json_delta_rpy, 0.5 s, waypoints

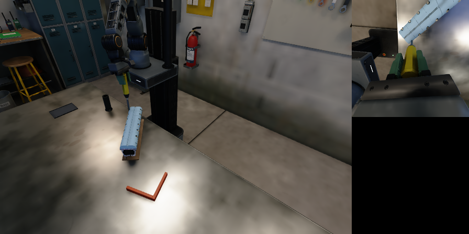R 372 266 1046, -5 20 -98, 97 26 1, 30. Base. Camera 835 1017 1476, -60 -51 -62, -66 75 2

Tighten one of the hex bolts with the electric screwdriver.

{"arm": {"position": {"x": 0.0, "y": 0.1, "z": -4.1}, "rotation": {"roll": 0.2, "pitch": -0.1, "yaw": 0.5}, "grip": 0.16}}
